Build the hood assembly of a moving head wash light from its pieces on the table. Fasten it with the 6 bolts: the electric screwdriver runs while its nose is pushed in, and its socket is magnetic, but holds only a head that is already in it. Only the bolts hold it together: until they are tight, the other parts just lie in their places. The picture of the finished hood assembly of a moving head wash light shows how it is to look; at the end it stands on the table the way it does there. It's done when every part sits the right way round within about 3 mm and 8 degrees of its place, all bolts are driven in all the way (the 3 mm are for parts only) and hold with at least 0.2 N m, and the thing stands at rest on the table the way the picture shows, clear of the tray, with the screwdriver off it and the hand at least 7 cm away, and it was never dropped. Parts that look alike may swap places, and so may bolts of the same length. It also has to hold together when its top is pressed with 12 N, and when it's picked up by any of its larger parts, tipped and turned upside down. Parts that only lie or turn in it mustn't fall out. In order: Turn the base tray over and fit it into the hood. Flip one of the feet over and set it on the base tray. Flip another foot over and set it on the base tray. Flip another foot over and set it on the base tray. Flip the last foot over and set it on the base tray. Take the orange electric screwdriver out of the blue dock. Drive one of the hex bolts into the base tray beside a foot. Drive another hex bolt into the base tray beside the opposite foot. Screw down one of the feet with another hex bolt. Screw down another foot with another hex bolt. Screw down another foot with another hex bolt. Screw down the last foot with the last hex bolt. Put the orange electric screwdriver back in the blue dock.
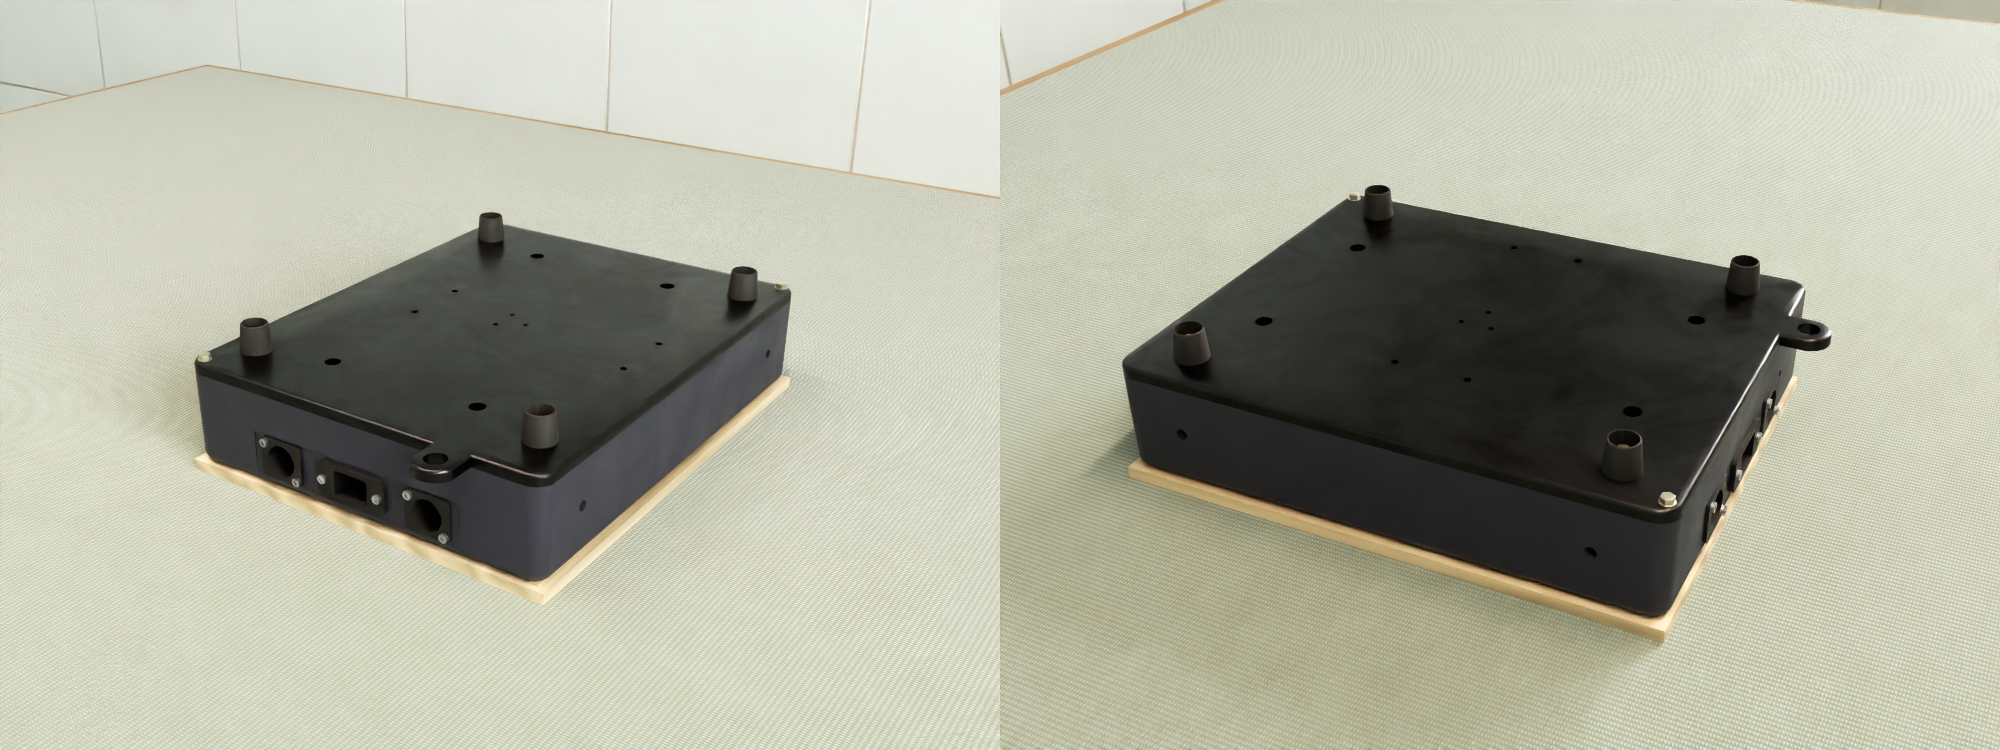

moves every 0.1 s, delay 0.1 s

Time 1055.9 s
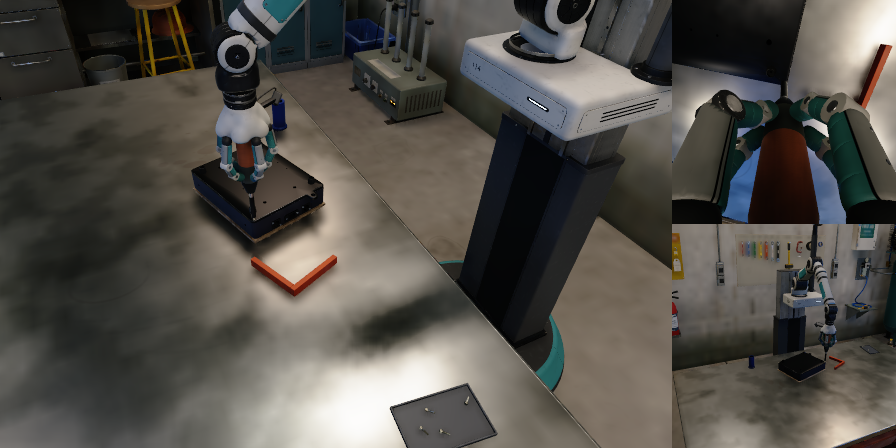C539 R459639464501600503499503400030t500478646i521494646m513520646r486520645l478494646e536514484

R501503501t497518490
R501504501t497518490l529513479
R501504501t497518490r518474480
R501503501t497518490
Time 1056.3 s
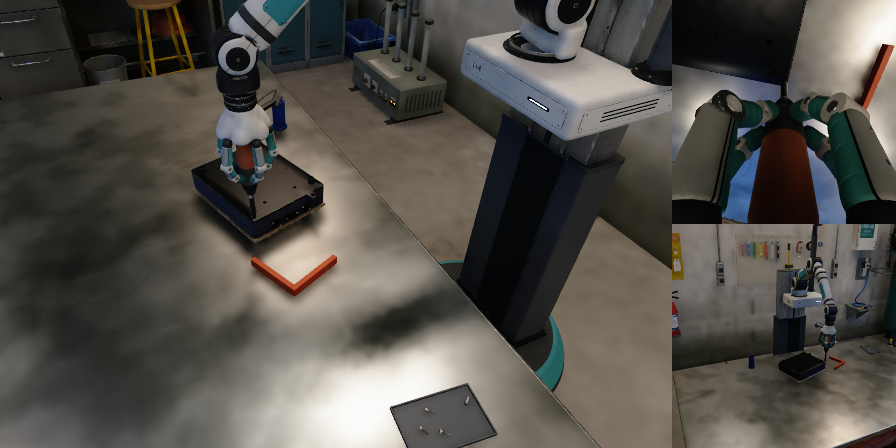C539 R459640464500600502499502400030t500478646i521494646m513520646r486520645l477494646e536515484

Rt497518490
R502503501t497518490
R502504501t497518490
Rt497518490
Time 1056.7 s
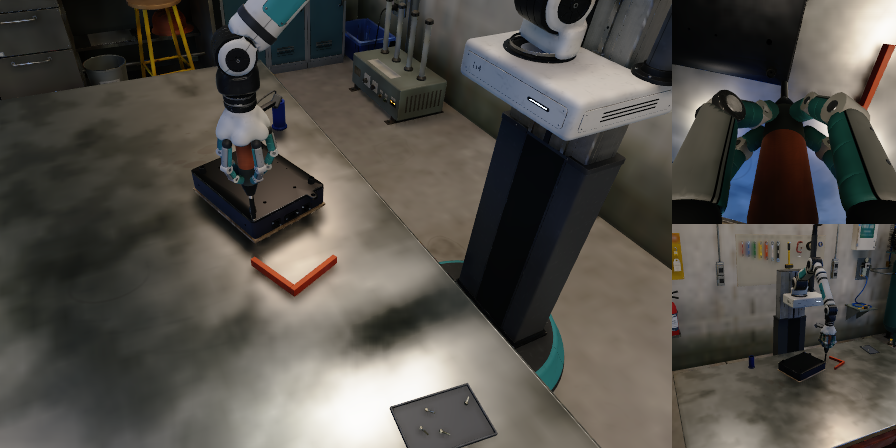C539 R459641464500600502499502400030t500478646i521494645m513520646r486520645l477494646e536515484

Rt497518490
Rt497518490
R502503502t497518490
Rt497518490
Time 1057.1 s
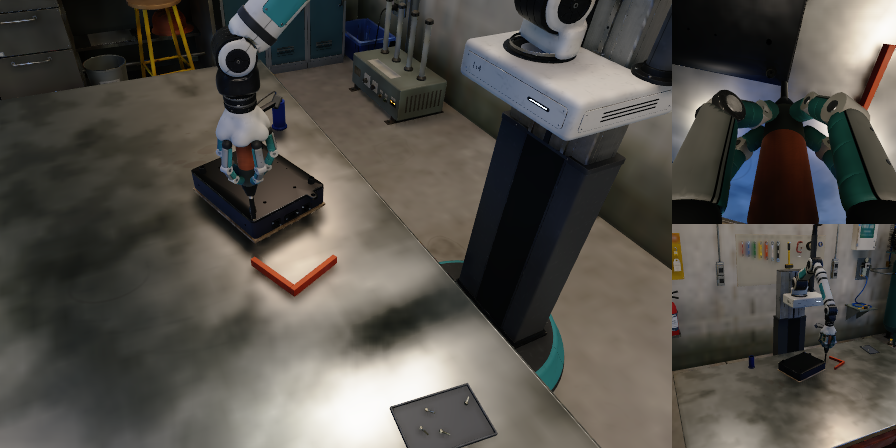C539 R459641464500600502499502400030t500478646i521494645m513520646r486520645l477494646e535515484

R502504501t497518490
Rt497518490
Rt497518490
Rt497518490
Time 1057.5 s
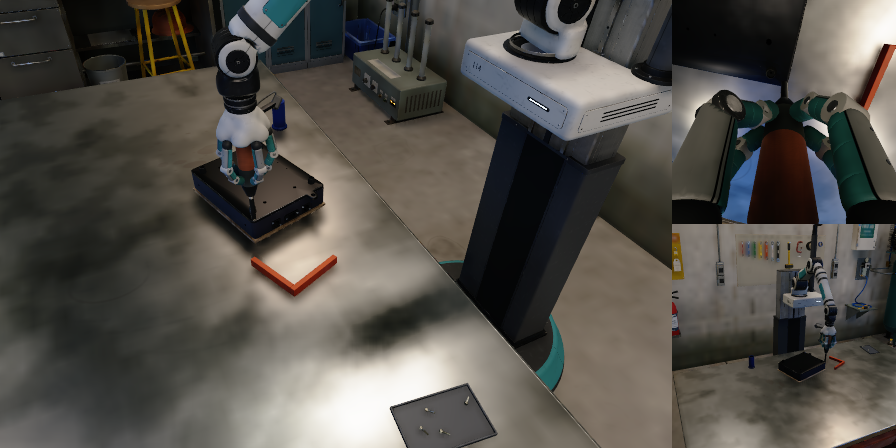C539 R459641464500600502499502400030t500478646i521494645m513520646r486520645l477494646e535515484

R502503502t497518490
Rt497518490
Rt497518490
R502504501t497518490
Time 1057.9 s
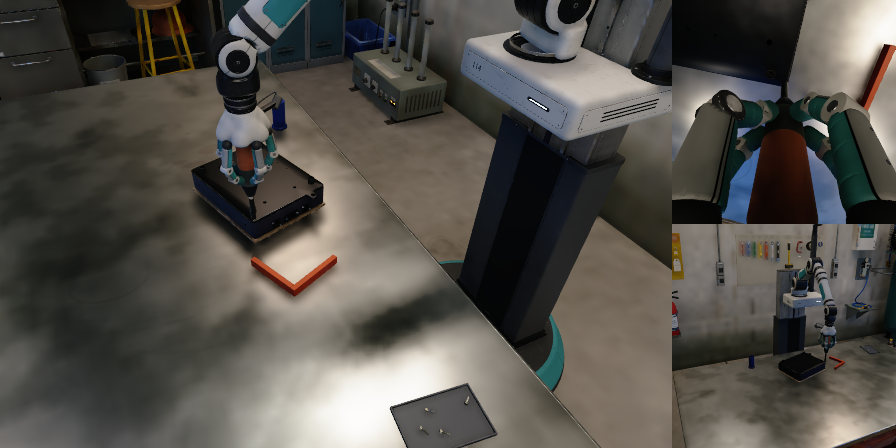C539 R459641464500600502499502400030t500478646i521494645m513520646r486520645l477494646e535515484

Rt497518490
R502503501t497518490
Rt497518490r518473480
Rt497518490
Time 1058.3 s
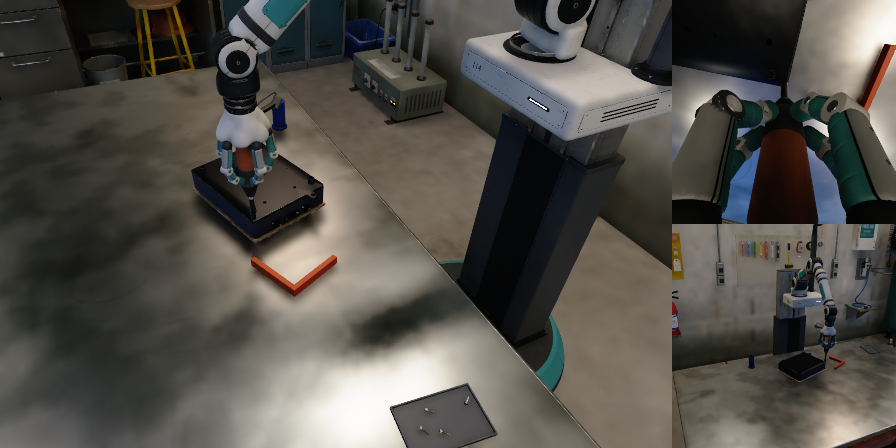C539 R459642464500600502499502400030t500478646i521494645m513520646r486520645l477494646e535516484

R502504501t497518490
Rt497518490
Rt497518490
Rt497518490
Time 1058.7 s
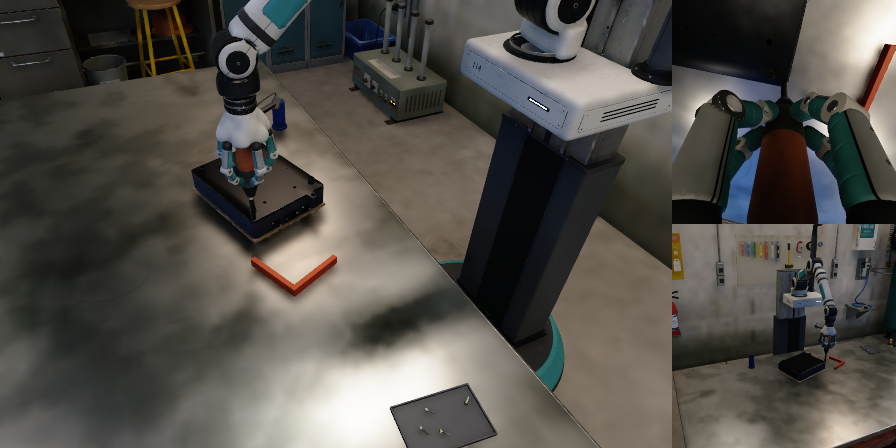C539 R459642464500600502499502400030t500478646i521494645m513520646r486520645l477494646e535516484

Rt497518490
Rt497518490
R502504502t497518490
Rt497518490
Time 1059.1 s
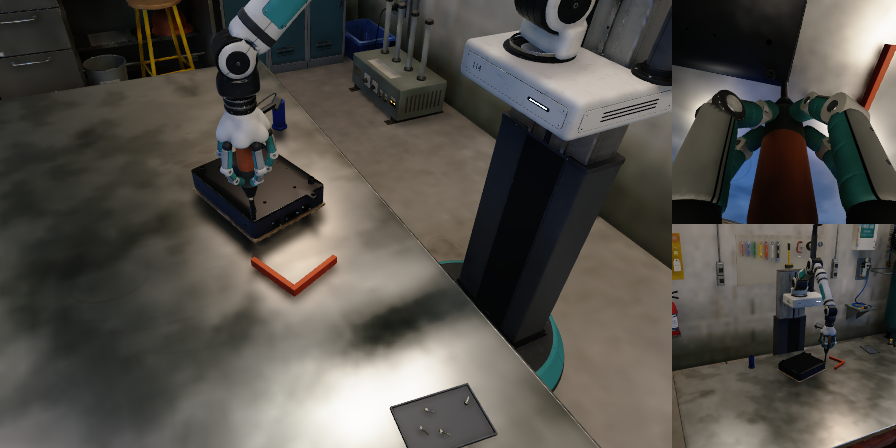C539 R459642464500600502499502400030t500478646i521494645m513520646r486520645l477494646e535516484

Rt497518490
Rt497518490
Rt497518490
Rt497518490
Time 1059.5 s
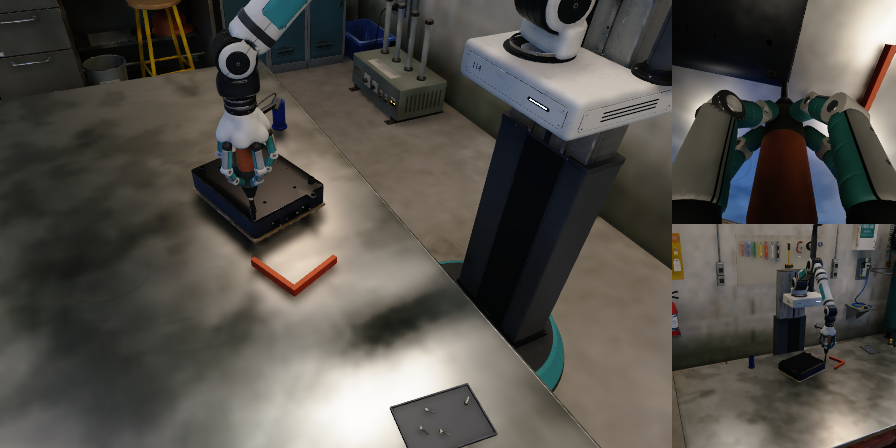C539 R459642464500600502499502400030t500478646i521494645m513520646r486520645l477494646e535516484

R502504501t497518490
Rt497518490
Rt497518490
Rt497518490
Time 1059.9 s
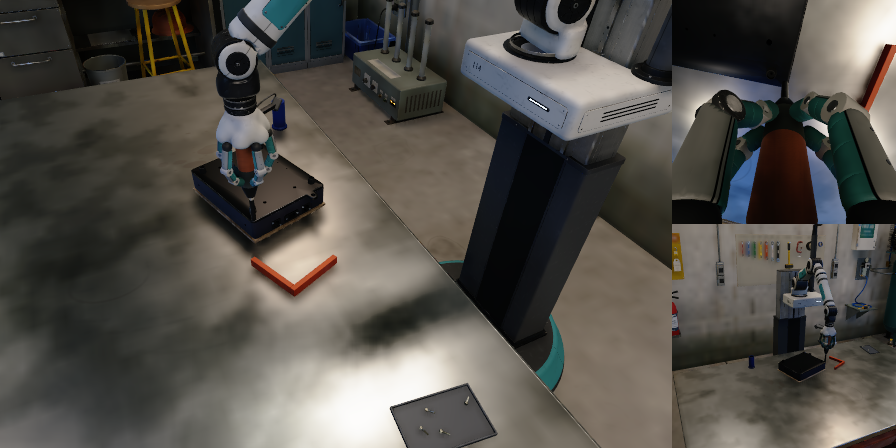C539 R459642464500600502499502400030t500478646i521494645m513519646r486520645l477494646e535516484

R502504501500500500500t497518489r516471478l533510475
Rt498519489i479517485m473483482r509469480l535501476
Rt498519489i482522486m468487482r502467482l535492477
Rt498519490i487526488m467492485r497466484l532484483
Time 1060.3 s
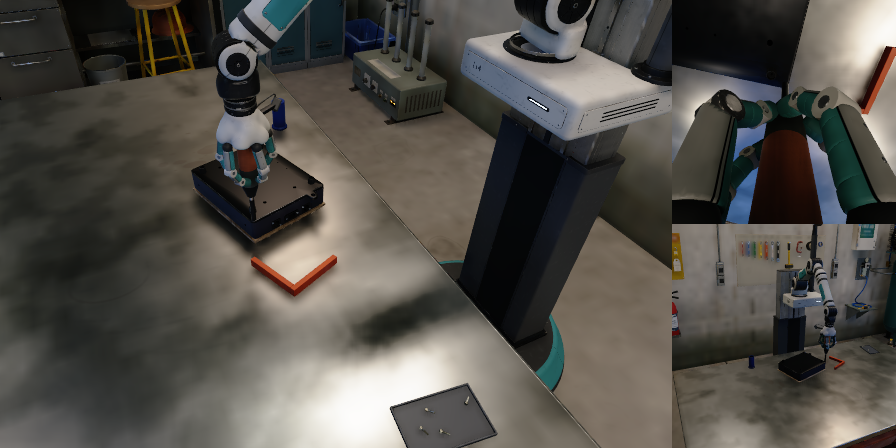C539 R459643464500600503501503400030t500478646i516484644m521510644r498524643l478506643e535516484

R502503501t498519489i487528487m466492484r498466483l533483482
Rt498521489l536488480
Rt498521488i484520487m478485484r513471481l537500478
Rt497522487i487504492m486485487r521476481l538510477
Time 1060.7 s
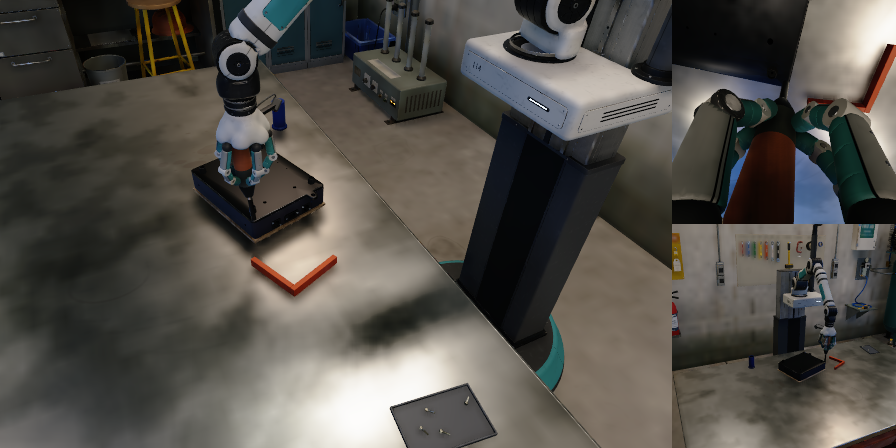C539 R458643464500600503500503400031t500477646i514508639m501520643r475513645l475483646e535516484

Rt497522487i490492498m492482488r526479481l536521474
Rt497522488i491488499m494481489r528481482l533523477
R503502500t497522487i489486498r528480481l533523477
R503500501t497522487i486486496
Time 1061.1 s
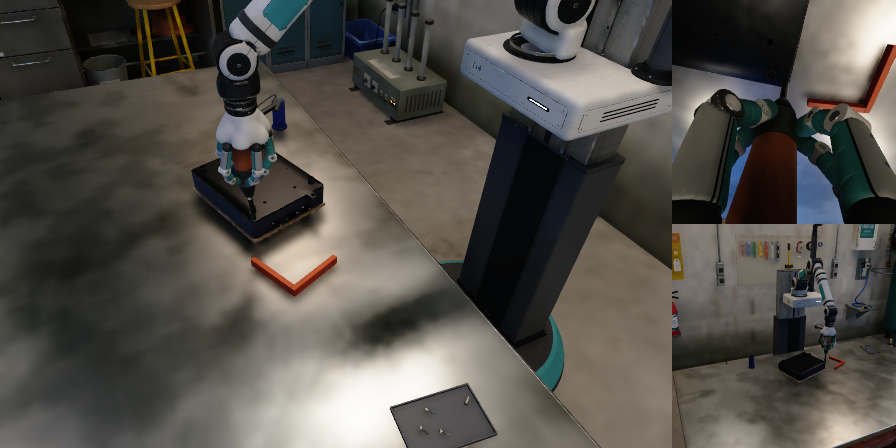C539 R458642464500600502499502400030t500477646i517505642m506519644r480517645l475488647e535516484

R503498502t497523487i484487494r525476479
R502496502t497523486i482487493r524475478l533519476
Rt498514493i490498496m491490493r513485490l520510489
R501499502t500502499i497501499m497500499r500498499l502500499
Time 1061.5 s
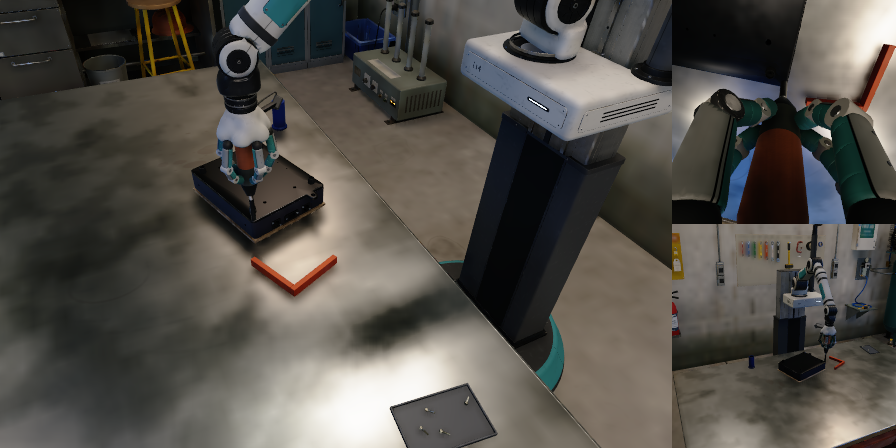C539 R459641464500600502499502400030t500476647i520502644m511518645r484519645l475491646e536515484

Rt500500499i498502499m497501499r497499500l499498500
Rt500500499i499501499m498501499r498500500
Rt500500499l500500499
Ri500499500m500501500r500501500l500500499
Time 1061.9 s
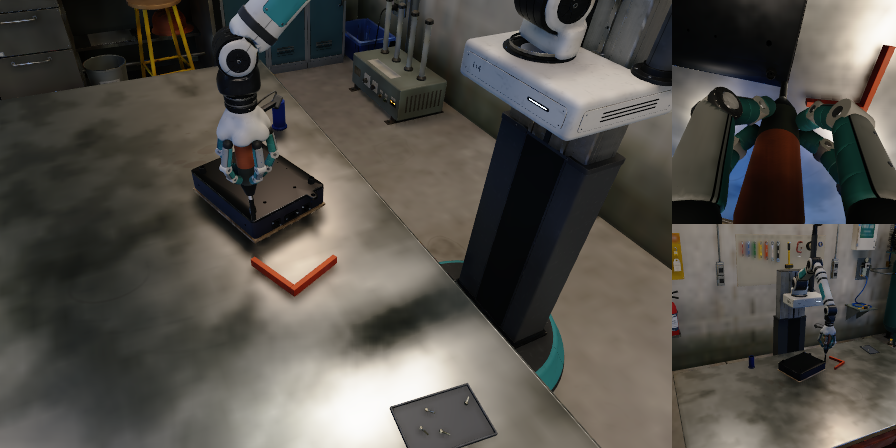C539 R459641464500600502499502400034t500474647i520504643m510520645r480520646l472489647e536515485

Rt500497500i503498500m501503500r498502500l498499500
Rm501503500r498502500l497499500
Rl498499500
Ri504495502m503502501r501502500l500501500
R501499500i504492503m504501501r503502500l501502500
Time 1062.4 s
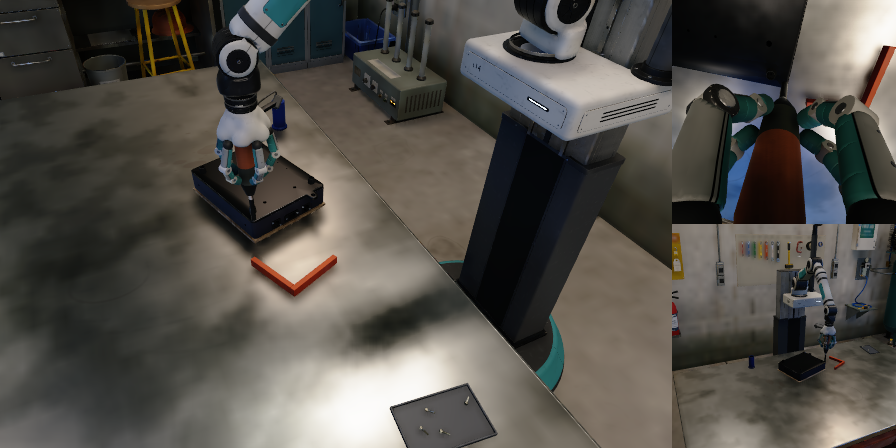C539 R459641464500600502499502400040t500471647i523502643m511523645r479522646l470488647e536515484

R501499499i504492503m505501501l502503500
R502500499499500501500t500499500l501502500
R502501499498500501500i502497501
Ri502498501r501500501
